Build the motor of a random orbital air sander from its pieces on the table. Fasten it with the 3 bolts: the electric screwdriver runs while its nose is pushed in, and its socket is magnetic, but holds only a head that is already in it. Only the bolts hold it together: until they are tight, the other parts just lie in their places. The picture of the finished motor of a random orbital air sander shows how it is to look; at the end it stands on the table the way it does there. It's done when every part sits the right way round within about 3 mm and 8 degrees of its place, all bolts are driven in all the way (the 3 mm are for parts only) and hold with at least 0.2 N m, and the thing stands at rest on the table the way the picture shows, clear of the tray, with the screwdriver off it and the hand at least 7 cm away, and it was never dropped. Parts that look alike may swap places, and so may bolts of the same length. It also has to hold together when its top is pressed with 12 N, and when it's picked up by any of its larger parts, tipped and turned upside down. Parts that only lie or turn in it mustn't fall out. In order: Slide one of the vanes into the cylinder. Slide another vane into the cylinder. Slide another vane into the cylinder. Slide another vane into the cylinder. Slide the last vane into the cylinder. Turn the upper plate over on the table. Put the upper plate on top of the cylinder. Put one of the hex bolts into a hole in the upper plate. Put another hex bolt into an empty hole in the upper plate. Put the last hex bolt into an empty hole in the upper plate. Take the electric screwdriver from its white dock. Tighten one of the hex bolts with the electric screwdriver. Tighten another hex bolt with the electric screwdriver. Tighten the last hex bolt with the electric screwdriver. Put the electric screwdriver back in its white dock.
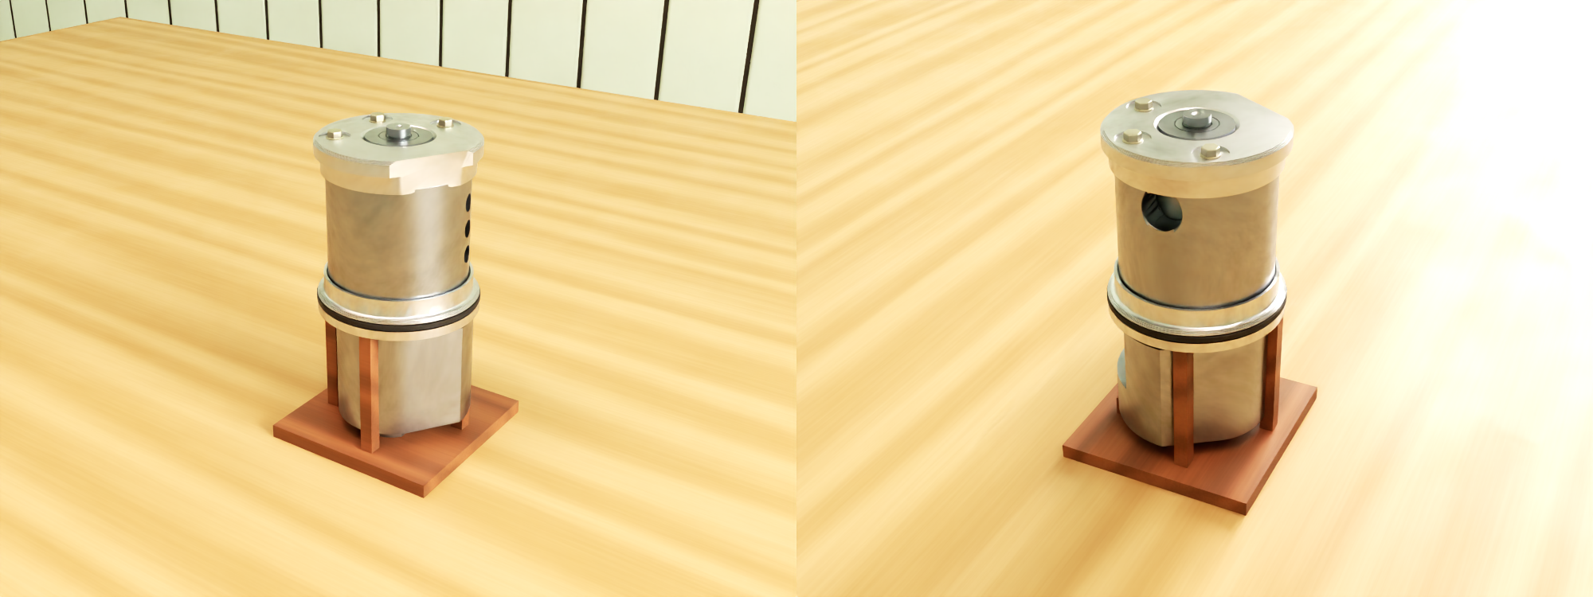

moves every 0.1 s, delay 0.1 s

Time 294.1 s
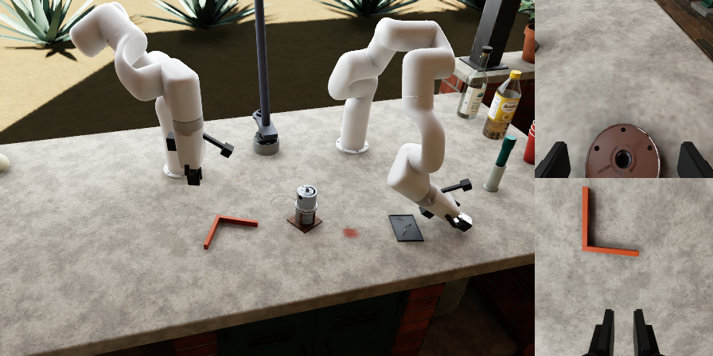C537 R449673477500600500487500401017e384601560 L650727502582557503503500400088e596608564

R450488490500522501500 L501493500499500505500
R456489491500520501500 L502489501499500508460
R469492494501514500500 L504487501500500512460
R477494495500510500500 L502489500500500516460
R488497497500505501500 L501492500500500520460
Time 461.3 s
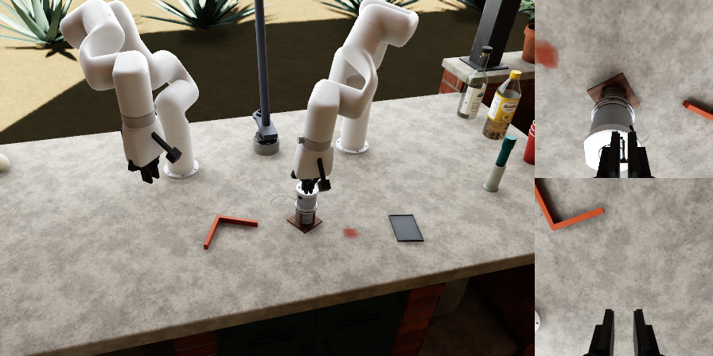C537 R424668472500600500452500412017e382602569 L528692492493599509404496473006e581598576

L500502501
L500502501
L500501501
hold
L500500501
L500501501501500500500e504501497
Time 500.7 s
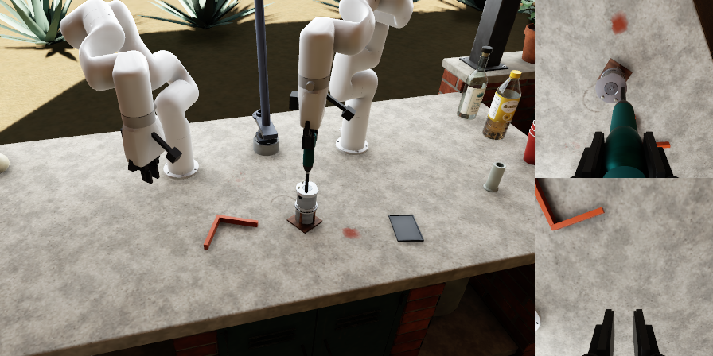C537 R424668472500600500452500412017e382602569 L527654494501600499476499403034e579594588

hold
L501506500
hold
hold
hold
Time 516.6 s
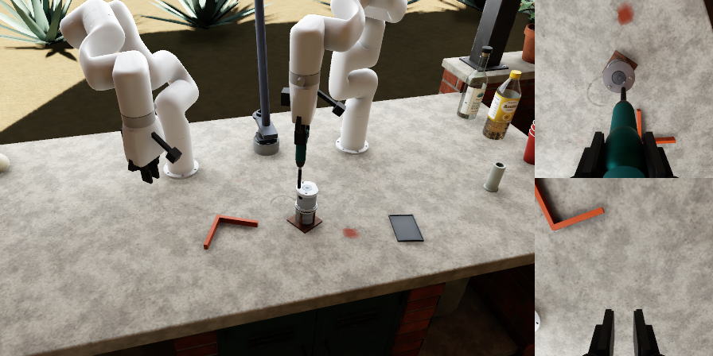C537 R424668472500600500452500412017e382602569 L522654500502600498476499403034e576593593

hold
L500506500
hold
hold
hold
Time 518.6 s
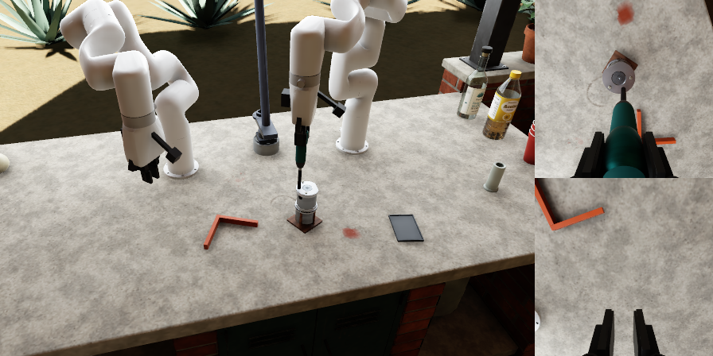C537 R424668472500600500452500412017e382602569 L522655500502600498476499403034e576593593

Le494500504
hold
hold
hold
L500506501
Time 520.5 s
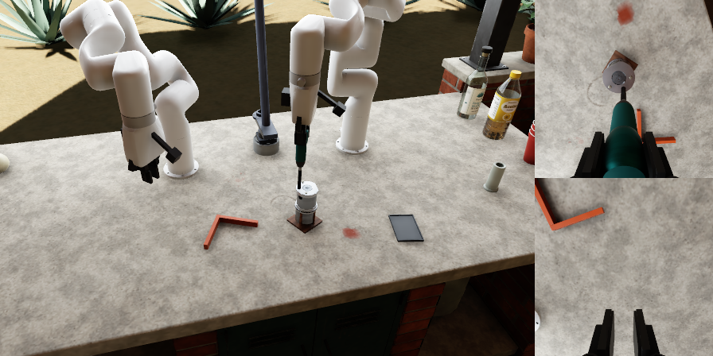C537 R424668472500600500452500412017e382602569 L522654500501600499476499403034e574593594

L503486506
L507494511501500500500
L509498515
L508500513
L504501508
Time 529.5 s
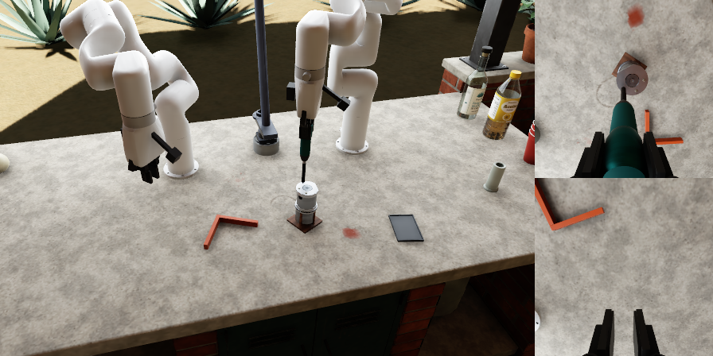C537 R424668472500600500452500412017e382602569 L526654506501600499476499403034e574591602

hold
hold
hold
hold
L501506501
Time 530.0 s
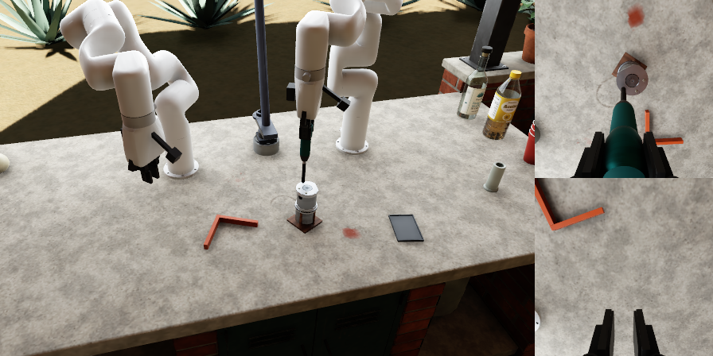C537 R424668472500600500452500412017e382602569 L526654506501600499476499403034e574591602

hold
hold
hold
hold
L500506500
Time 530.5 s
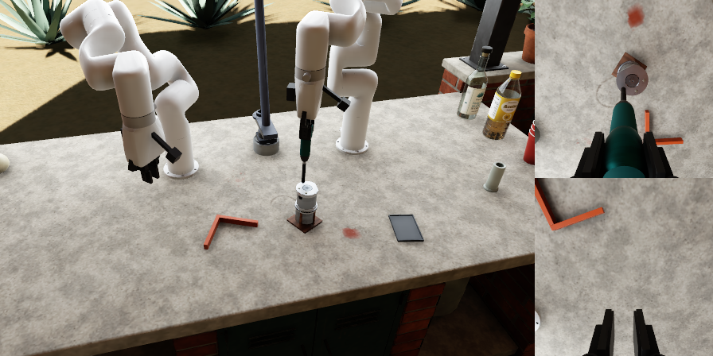C537 R424668472500600500452500412017e382602569 L526654506501600499476499403034e574591602

hold
hold
hold
L501506501
hold
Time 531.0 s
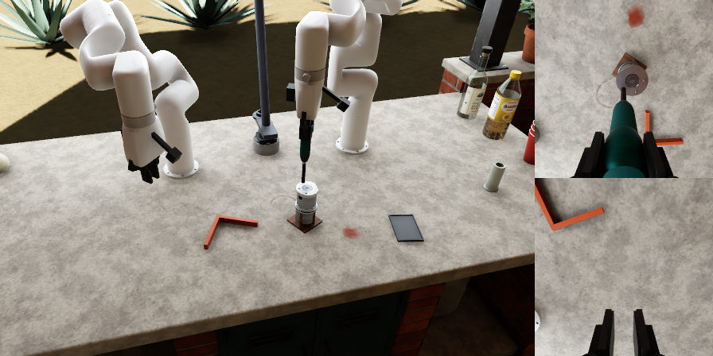C537 R424668472500600500452500412017e382602569 L526654506501600499476499403034e574591602

hold
hold
hold
L500506500
hold
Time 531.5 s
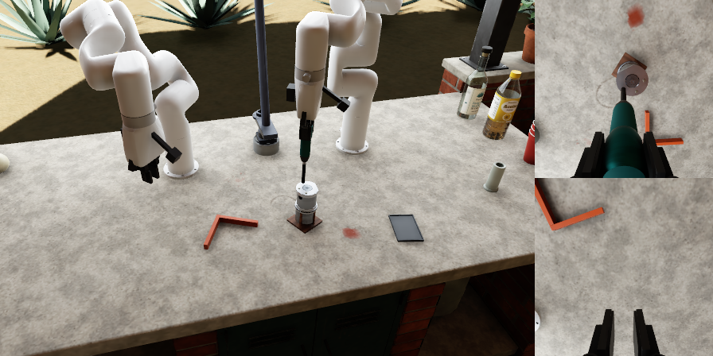C537 R424668472500600500452500412017e382602569 L526654506501600499476499403034e574591602

hold
hold
hold
L501506501
hold
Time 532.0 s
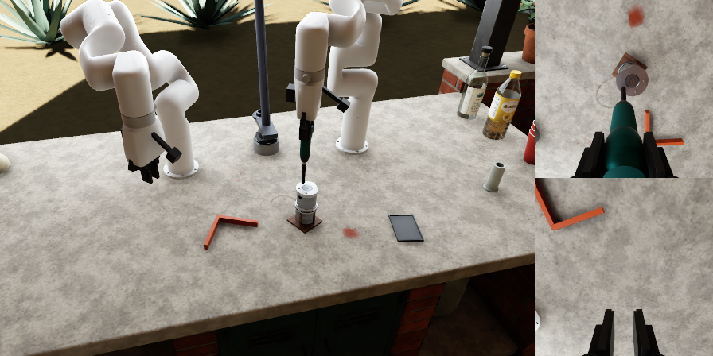C537 R424668472500600500452500412017e382602569 L526655506501600499476499403034e574591602

hold
hold
hold
L500506500
hold
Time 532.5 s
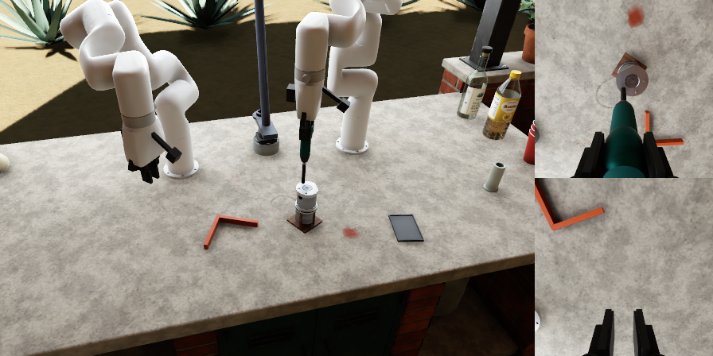C537 R424668472500600500452500412017e382602569 L526655506501600499476499403034e574591602

hold
hold
L501506501
hold
hold
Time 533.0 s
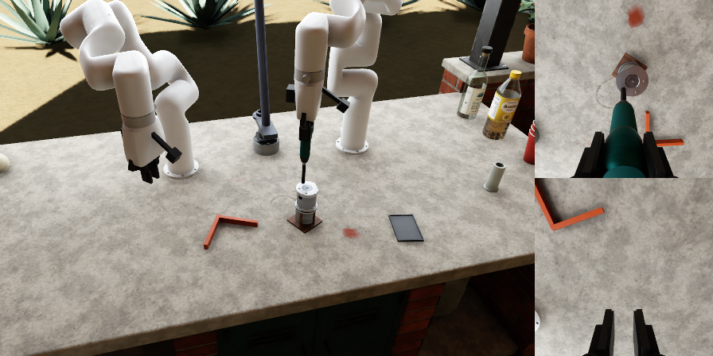C537 R424668472500600500452500412017e382602569 L526655506501600499476499403034e574591602

hold
hold
hold
L500506501
hold
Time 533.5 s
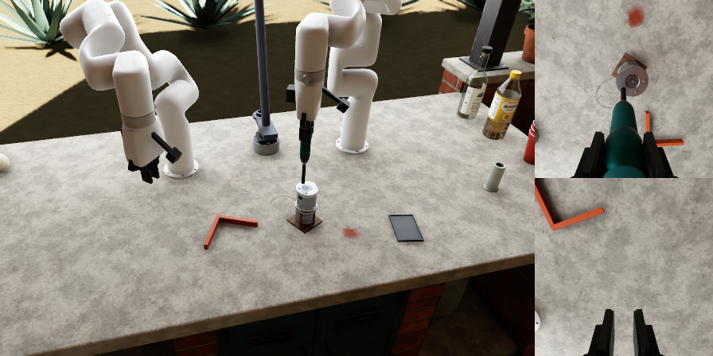C537 R424668472500600500452500412017e382602569 L526655506501600499476499403034e574591602

hold
hold
hold
hold
hold
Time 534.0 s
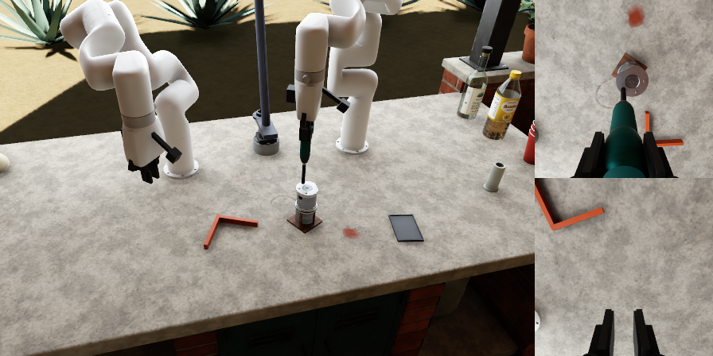C537 R424668472500600500452500412017e382602569 L526655506501600499476499403034e574591602

hold
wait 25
L501503500
L501501500
L501497500
L501493501
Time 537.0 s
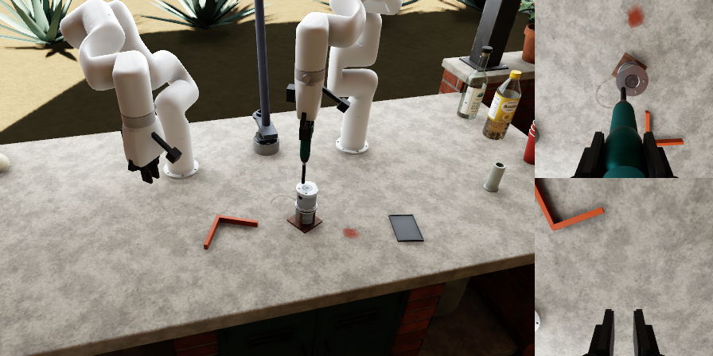C537 R424668472500600500452500412017e382602569 L526655506501600499476499403034e574591602

L501487501
L503481501
L510484502501499500500
L520488505500497500500
L533492508500496500500e505499520
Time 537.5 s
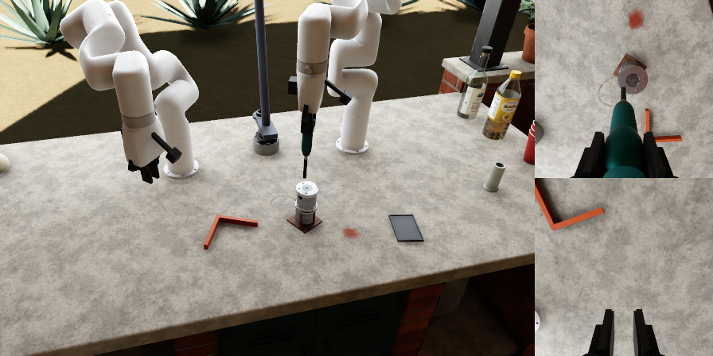C537 R424668472500600500452500412017e382602569 L528649507501600499476499403034e574591603

L540496510500497500500
L548500511501496500500
L550500512500495500500
L551501511500495500500
L551501509500495500500
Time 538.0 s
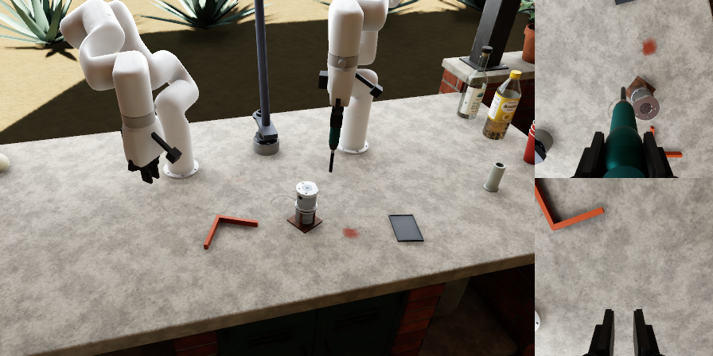C537 R424668472500600500452500412017e382602569 L549647512501600499483499401034e576591615

L552502510500495499500
L552503512500495499500
L551502512500496500500
L551500511500496500500
L551499511500495499500
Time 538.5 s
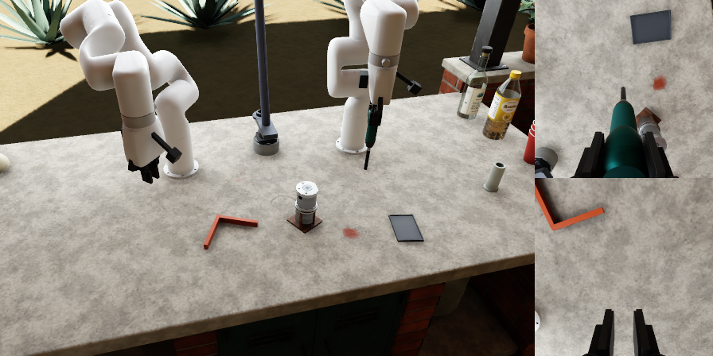C537 R424668472500600500452500412017e382602569 L576649518501600499491499400034e576593625

L552500512501495499500
L550500512501496500500
L552499513500495500500
L551500513500495500500
L548500512500495500500
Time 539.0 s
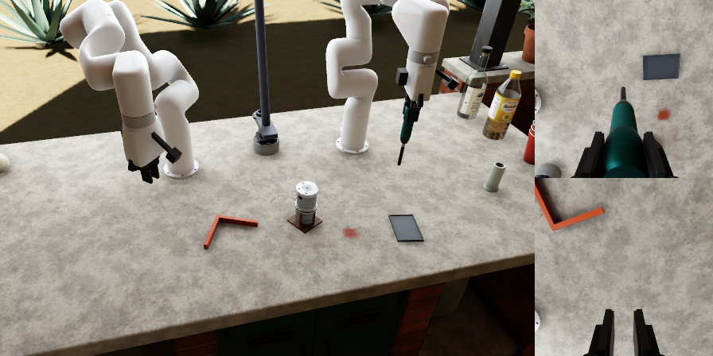C537 R424668472500600500452500412017e382602569 L603649524501600499500499400034e576594628

L549500511500495500500
L550499510500495499500
L553501511500495499500
L552502510500496500500
L551502510500496500500
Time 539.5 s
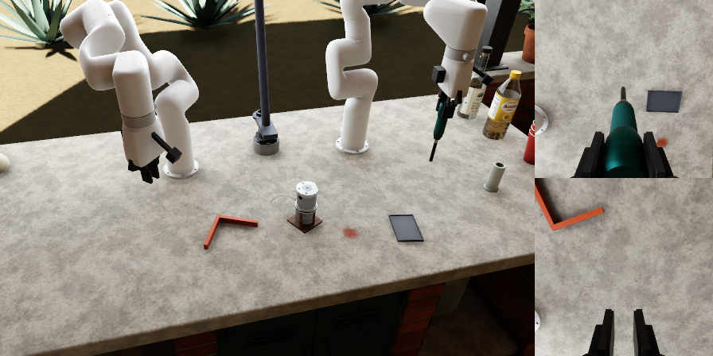C537 R424668472500600500452500412017e382602569 L629650531502600500509500400034e577593624

L549500510500496499500
L550499512500495499500
L553500513500495500500
L553501513500495500500
L553501512500495499500
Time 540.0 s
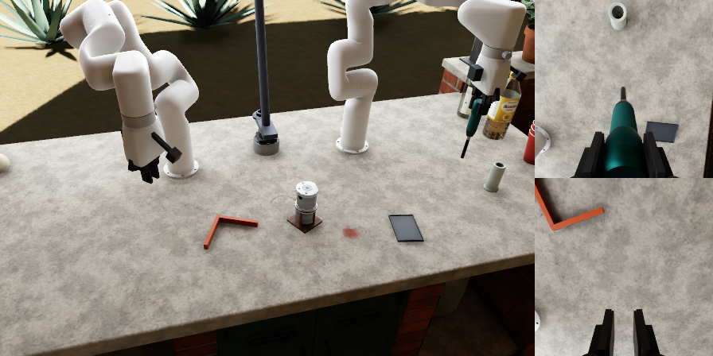C537 R424668472500600500452500412017e382602569 L656650537502600500517500401034e582591615

L552501512500495499500
L549503512500496500500
L546505511500496500500
L541507509500496499500
L530509506500497499500
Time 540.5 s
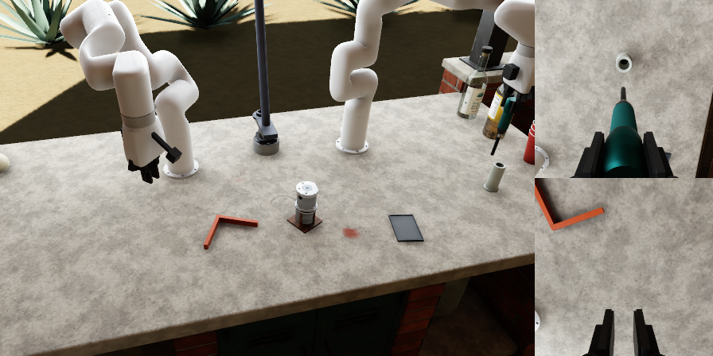C537 R424668472500600500452500412017e382602569 L682652543501600501525500403034e592592601

L520510504
L510510502
L502508499
hold
hold
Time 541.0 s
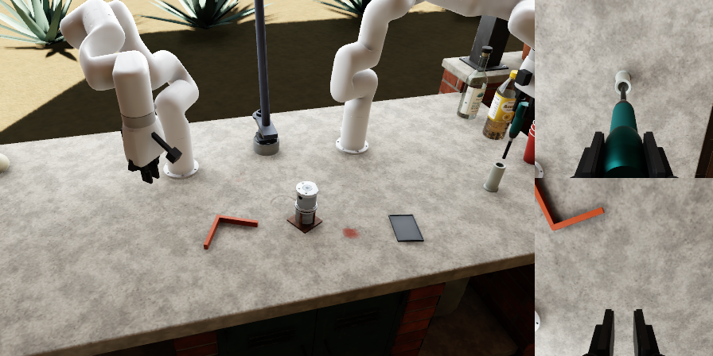C537 R424668472500600500452500412017e382602569 L691657545502600501527500404034e596594596

L500498500
hold
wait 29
L500500500
L499502500
L498505500499500500500
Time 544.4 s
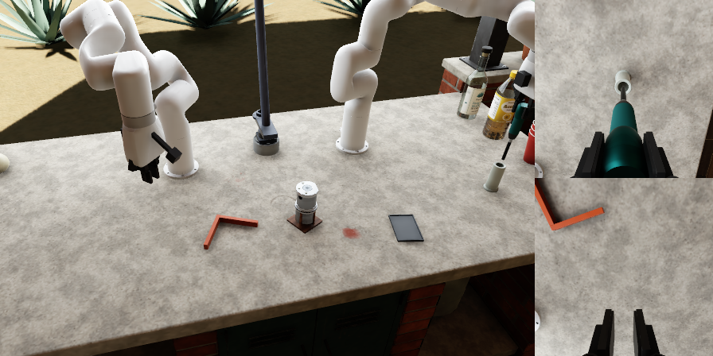C537 R424668472500600500452500412017e382602569 L691658545502600501527500404034e596594596

L497509501
L498513501
L498515501
L499516501
L500519501
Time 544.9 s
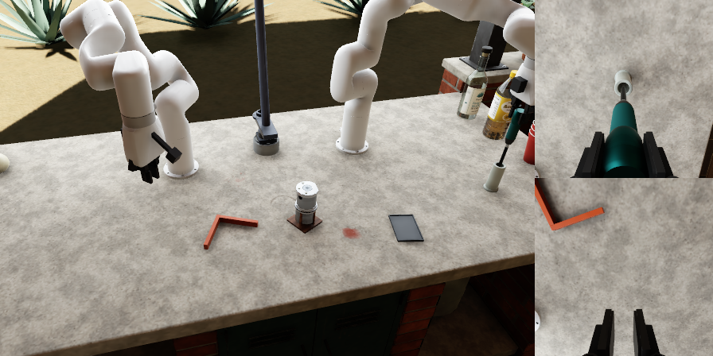C537 R424668472500600500452500412017e382602569 L690663546502600500527499404034e595593597

L500523501
L500528502
L501529502
L501528501
L501524500
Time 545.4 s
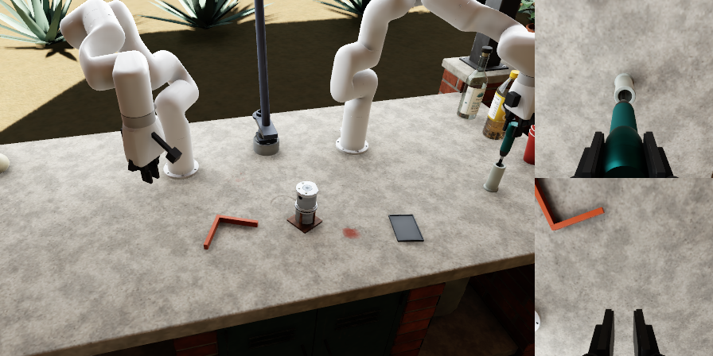C537 R424668472500600500452500412017e382602569 L690676546502600500527499404034e596594595

L500517499
L500512500
L500507499
L500505500
hold
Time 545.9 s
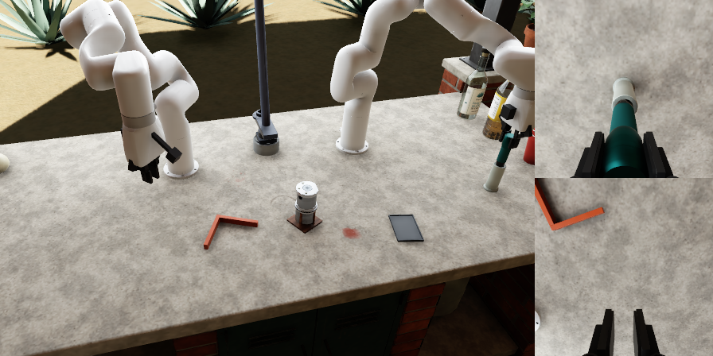C537 R424668472500600500452500412017e382602569 L690685546502600499527499404034e598594593

L500501501
hold
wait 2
L500501501501500500522
hold
hold
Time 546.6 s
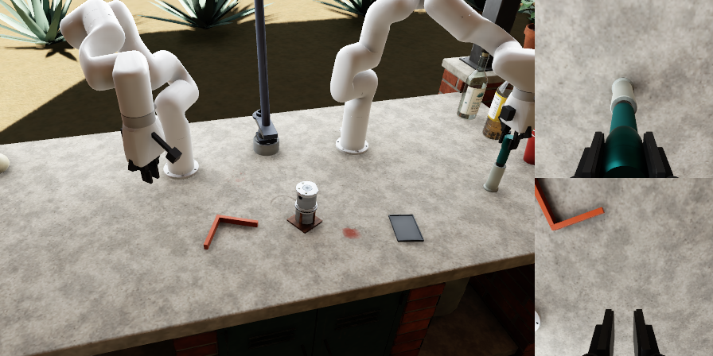C537 R424668472500600500452500412017e382602569 L691686546503600499527498404034e598595593

L500500501
hold
L500500499500500500500
L500499499
L500497499
